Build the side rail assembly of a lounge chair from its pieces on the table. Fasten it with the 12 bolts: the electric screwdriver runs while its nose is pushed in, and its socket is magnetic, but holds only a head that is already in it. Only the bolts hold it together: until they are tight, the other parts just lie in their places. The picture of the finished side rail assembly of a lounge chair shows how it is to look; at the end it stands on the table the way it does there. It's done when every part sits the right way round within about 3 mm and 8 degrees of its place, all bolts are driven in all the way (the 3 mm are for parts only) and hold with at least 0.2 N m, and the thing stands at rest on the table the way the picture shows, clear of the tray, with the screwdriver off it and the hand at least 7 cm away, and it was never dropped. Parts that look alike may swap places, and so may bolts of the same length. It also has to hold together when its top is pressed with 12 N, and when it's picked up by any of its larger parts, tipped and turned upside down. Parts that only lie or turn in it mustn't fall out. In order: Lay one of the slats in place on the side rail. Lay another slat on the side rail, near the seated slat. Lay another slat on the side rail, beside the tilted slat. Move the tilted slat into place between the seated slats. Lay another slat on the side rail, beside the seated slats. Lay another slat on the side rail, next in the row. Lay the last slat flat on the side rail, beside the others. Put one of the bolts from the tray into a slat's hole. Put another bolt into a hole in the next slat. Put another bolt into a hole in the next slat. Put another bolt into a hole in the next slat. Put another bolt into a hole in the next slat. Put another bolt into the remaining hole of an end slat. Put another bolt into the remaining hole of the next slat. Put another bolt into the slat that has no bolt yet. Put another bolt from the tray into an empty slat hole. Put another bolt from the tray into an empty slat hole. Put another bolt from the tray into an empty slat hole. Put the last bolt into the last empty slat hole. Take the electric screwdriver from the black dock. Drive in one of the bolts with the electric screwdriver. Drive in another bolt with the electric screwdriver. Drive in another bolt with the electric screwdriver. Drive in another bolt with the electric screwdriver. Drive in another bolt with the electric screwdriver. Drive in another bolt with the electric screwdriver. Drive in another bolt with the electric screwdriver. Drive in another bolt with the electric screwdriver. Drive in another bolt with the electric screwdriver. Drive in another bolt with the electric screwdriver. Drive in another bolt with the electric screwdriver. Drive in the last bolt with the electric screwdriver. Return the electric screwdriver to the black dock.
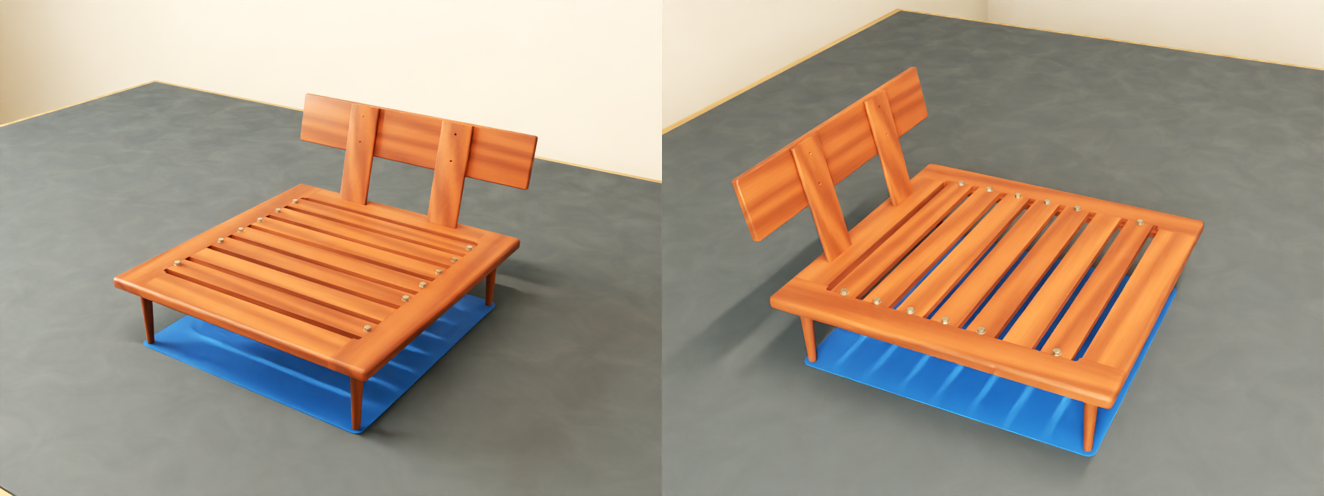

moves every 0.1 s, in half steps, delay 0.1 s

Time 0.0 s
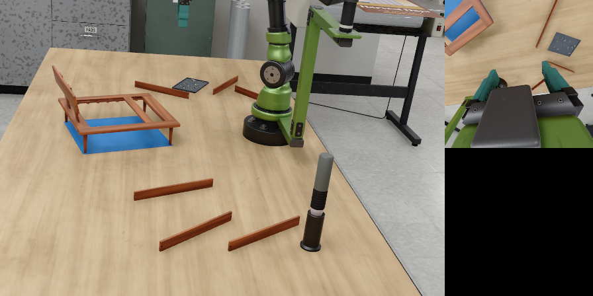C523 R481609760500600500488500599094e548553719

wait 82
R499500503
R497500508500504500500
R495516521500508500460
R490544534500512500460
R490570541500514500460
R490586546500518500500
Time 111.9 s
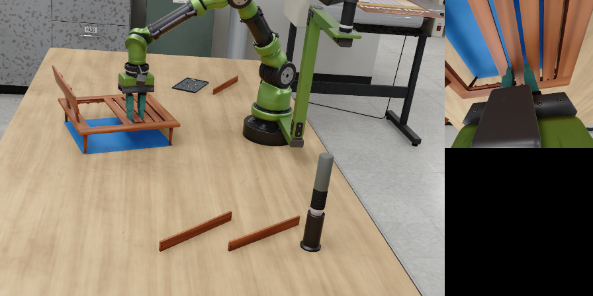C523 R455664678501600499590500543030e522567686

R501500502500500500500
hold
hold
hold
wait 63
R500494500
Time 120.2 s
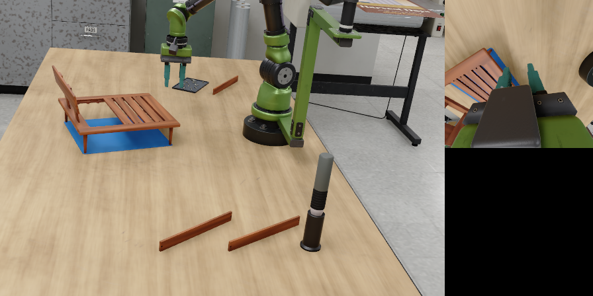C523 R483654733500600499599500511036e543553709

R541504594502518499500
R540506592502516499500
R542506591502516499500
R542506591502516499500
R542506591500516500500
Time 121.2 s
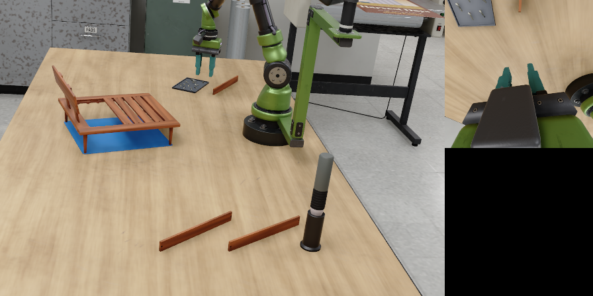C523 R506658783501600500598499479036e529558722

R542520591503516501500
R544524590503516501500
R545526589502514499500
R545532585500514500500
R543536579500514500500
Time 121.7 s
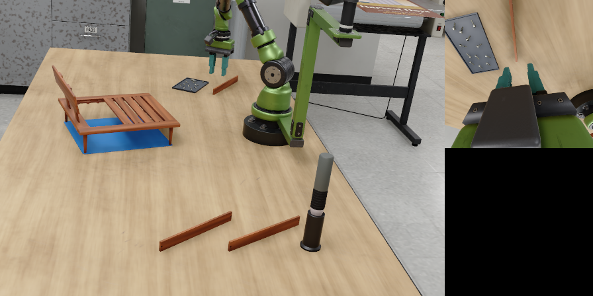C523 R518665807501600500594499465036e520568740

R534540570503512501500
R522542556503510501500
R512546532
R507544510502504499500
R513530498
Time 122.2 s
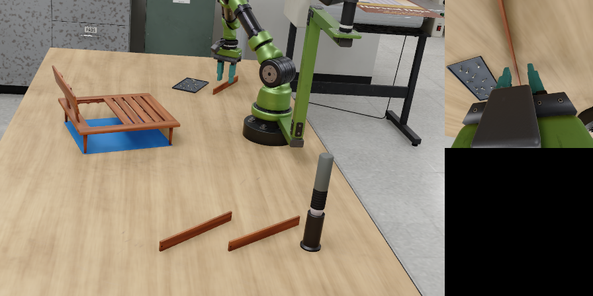C523 R525677819501600500591499458036e518578754

R518516495
R517508494
R512502494
hold
hold
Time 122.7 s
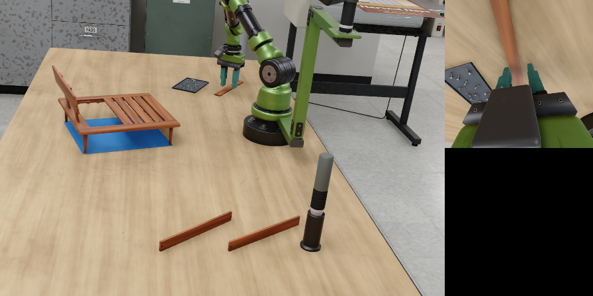C523 R528679818501600501590500457036e519578754

hold
R500500500
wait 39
R495506503
R489512505
R488516504
R492518502
R496512500
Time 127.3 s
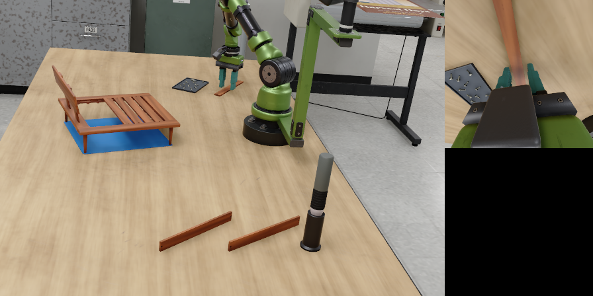C523 R526682819501600501590499457036e517580755

R498504501
hold
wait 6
R500500500498500501464
hold
R500500500500500500500
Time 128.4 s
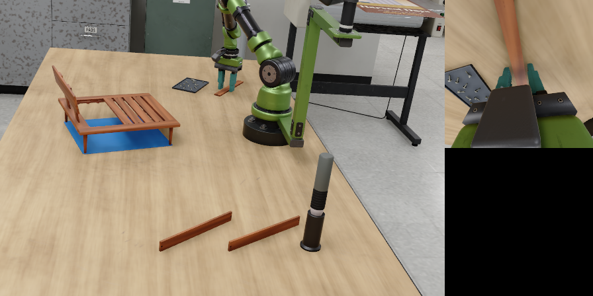C523 R526683819501600500590499457036e518580756

hold
hold
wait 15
R500498500
R500486500
R498468496500498500500
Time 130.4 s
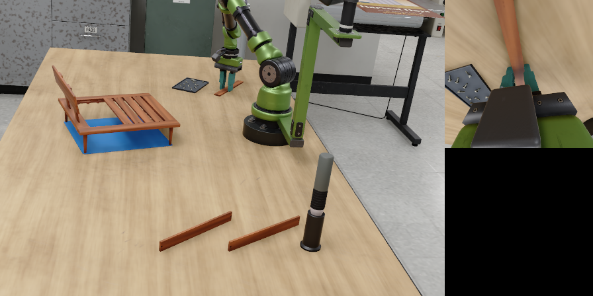C523 R526682819501600500590499457023e518580755

R488452481500494500500
R476444463500490500500
R465446444500488500500
R455452429498488501500
R450460420497486499500
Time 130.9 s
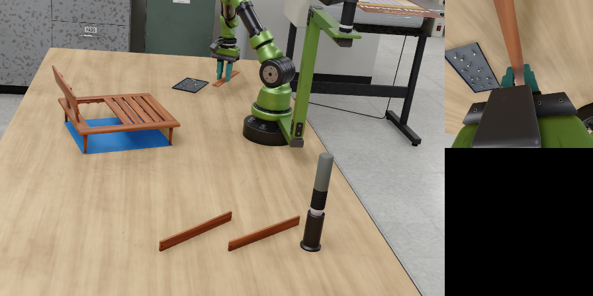C523 R520669809500600501593500464023e520569741

R447468417497486499500
R447472417498486501500e513472433
R447476419498486501500
R447480419497484499500
R447480417499484498500
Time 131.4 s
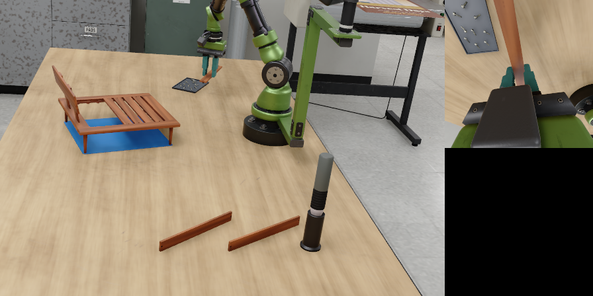C523 R505661787500600500597500477023e525561723

R449482414500484500500
R451482413498486501500
R448484412498486501500
R446486411498484501500
R446488411498484501500
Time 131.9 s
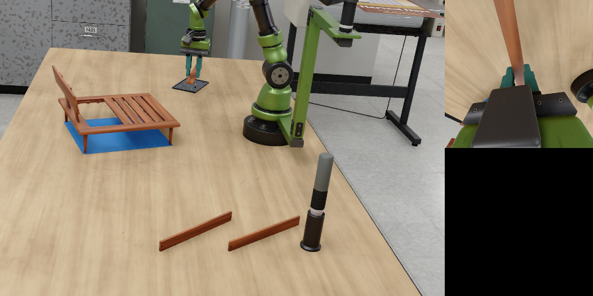C523 R491656764500600500600500492023e533556713

R446488415497484499500
R444488416497484499500
R445490418498484501500
R447492417498484501500
R447494417500484500500
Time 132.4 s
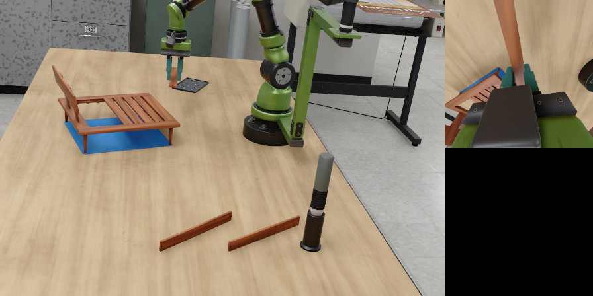C523 R476653740500600498600500507023e533556706

R446494415500484500500
R445494414498484501500
R444494412498484501500
R445494409498484501500
R446500411498484501500
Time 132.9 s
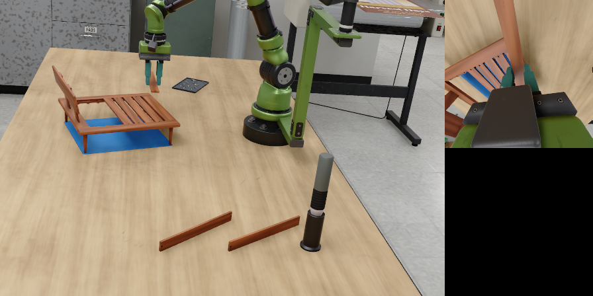C523 R461651717501600498598500522023e527560698

R445504414498486501500
R445506414500486500500
R445506414500486500500
R446512415498486501500
R449518418498486501500
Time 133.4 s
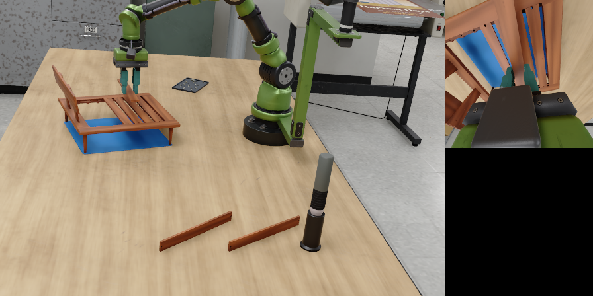C523 R445652693501600498594499535023e516569689

R459528433498488501500
R471534452498492501500
R484530477498496501500
R494524492
R499514498
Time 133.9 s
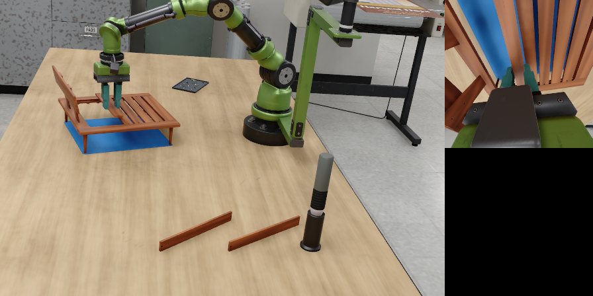C523 R437660679502600497590500543023e509577685

hold
hold
hold
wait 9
R498504501500498500500
R497508499
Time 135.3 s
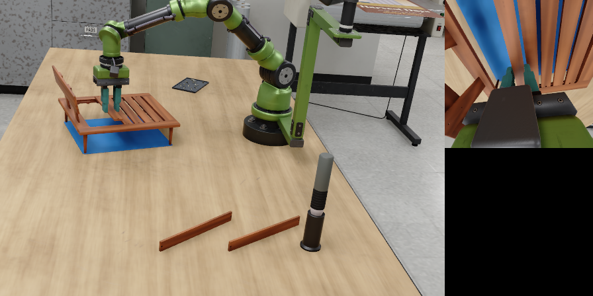C523 R437661679501600497590500543023e509577685

R497510499
R499510498
R500508500
hold
R499502503
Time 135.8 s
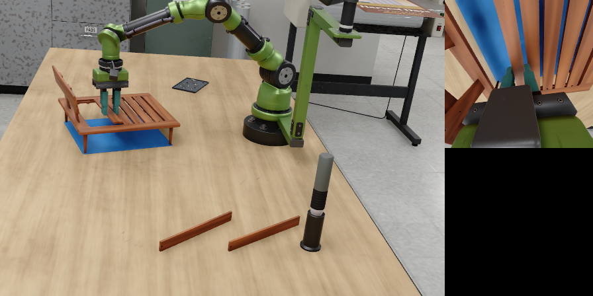C523 R437663679501600497590500543023e508578684

R498500505
R498500505503500501500
hold
R499502503503500501500
R499500503504500503500
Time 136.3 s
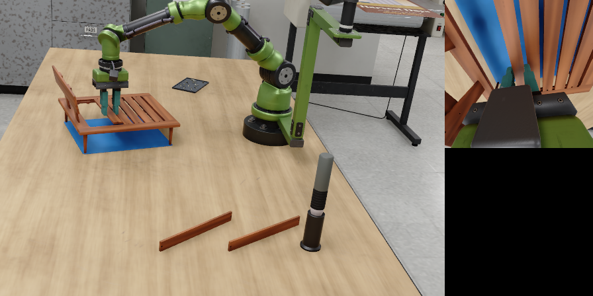C523 R437664680501600498590500543023e508578684

hold
hold
R499500503
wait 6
R500502504
hold
hold
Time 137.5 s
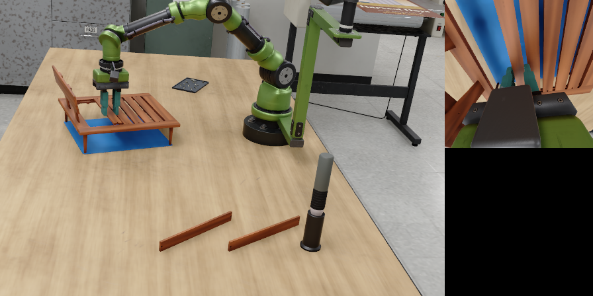C523 R437664680500600499590500544023e509578684

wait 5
R500500504
R502500504
hold
R499500503502502499500
R499500503
hold
hold
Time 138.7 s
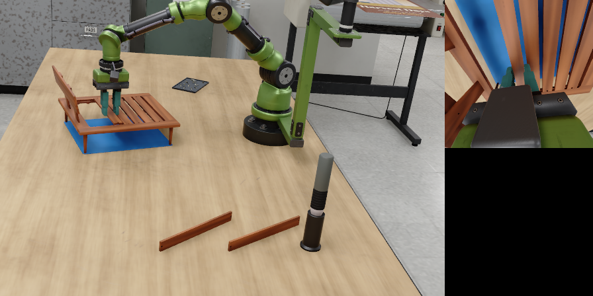C523 R437664680500600499590500543023e509578684

hold
R499500503500502500514
R499500503500502500506
hold
hold
hold
R502500499
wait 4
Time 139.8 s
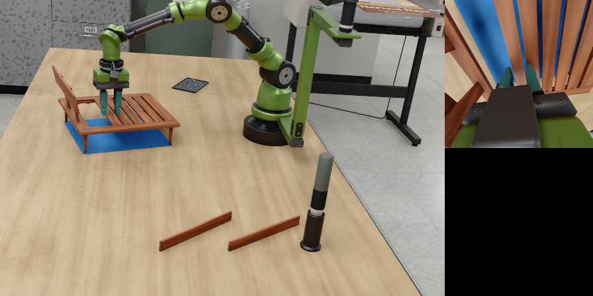C523 R437664680500600499590500543029e509578684

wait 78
R502490499500498500500
R504476498500496500500
R517466485500492500500
R536462468500484500507
R552468449500476500500
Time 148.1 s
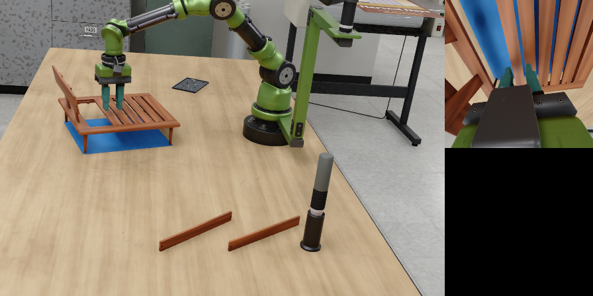C523 R441657677500600499587500549029e514573684

R563478434500472500500e552470483
R570486426502470499500
R575490426502470499500
R573494427500470500500
R570500426500468500500
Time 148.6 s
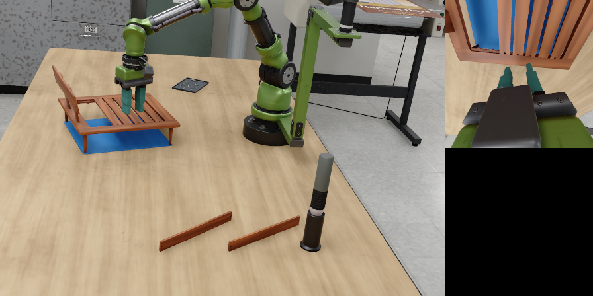C523 R460653658500600500570500571036e528566680

R570504426499468498500
R570502426499468498500
R572502425500466500500
R573502427500466500500
R575502426500466500500e516496496
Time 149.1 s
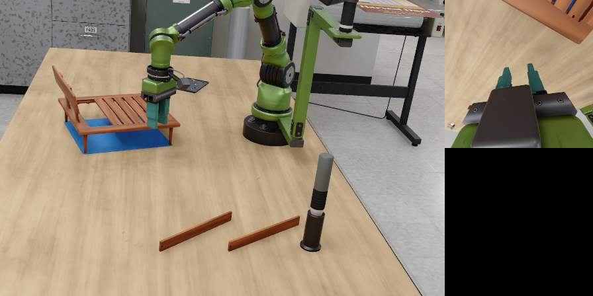C523 R479654637500600500545500590036e537563678

R575502422500466500500e505500497
R575502422500466500500
R575504423500466500500e504506487
R575506423500466500500e496510484
R573508423500466500500e493516477
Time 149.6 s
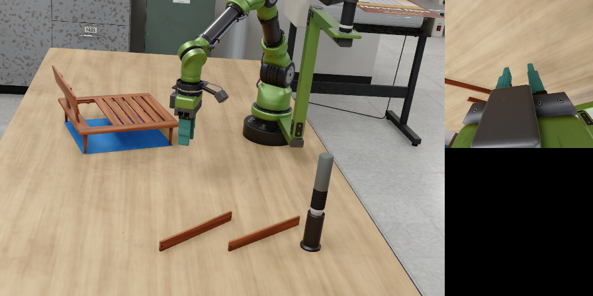C523 R500655616500600500514500599036e538564675

R577510422499466498500e494520471
R576512425499466498500e493524468
R573512427500466500500e492528466
R571514428498466501500e489534461
R572514425498468501500e485542458
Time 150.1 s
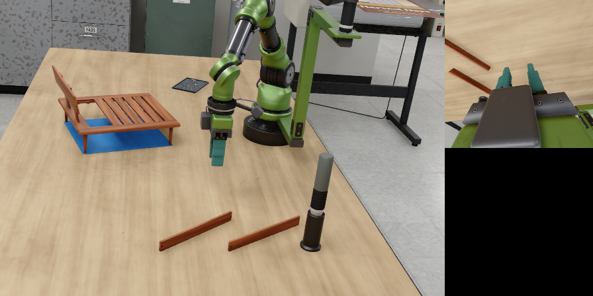C523 R520658595500600500481500598036e536572666

R573516423500468500500e485552449
R570518422499468498500e490562445
R569522424497468499500e498568443
R569524429498470501500e508574442
R571526432498470501500e522580442
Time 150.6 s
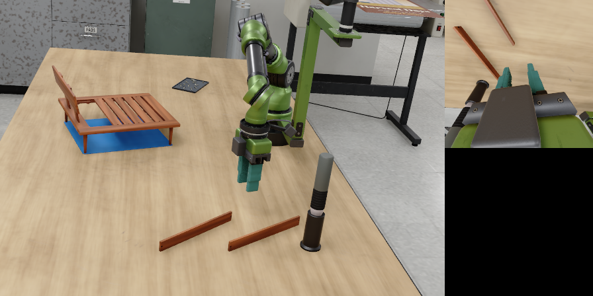C523 R539663575500600500453500588036e535589650

R559530441498474501500e526576451
R543532453500480500500e525570460
R535534462500482500500e517576467
R523542475499488498500e504566478
R505548488498494501500
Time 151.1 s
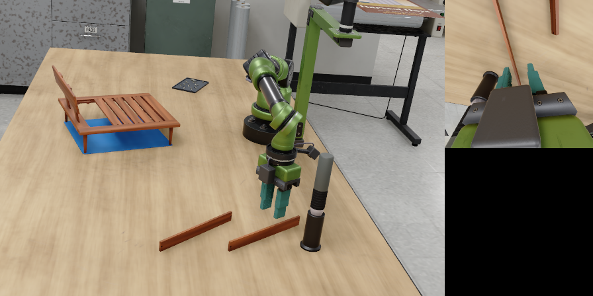C523 R551673563500600501437500578036e540610640

R494540501498496501500
R490528512
R488514515
R488504515
R492500511
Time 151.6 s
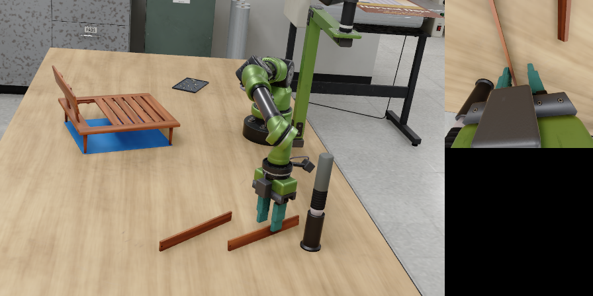C523 R549679565500600500436500577036e535610641

hold
hold
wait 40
R501502497
R505508493
R509514491
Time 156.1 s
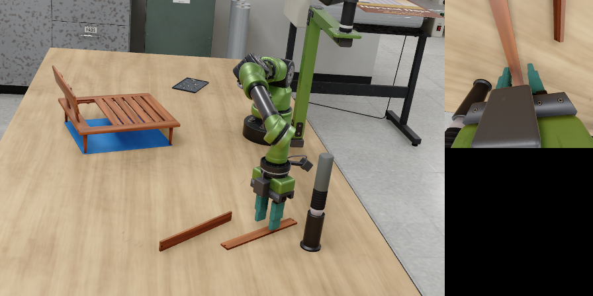C523 R549680565500600500436500577036e535610641

R508516494
R504512495
hold
hold
hold
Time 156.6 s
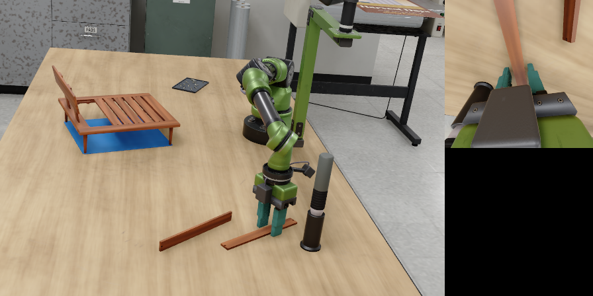C523 R550683564500600500436500577036e537612640

hold
hold
hold
hold
hold
hold
R500500500500500500464
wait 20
R500496500
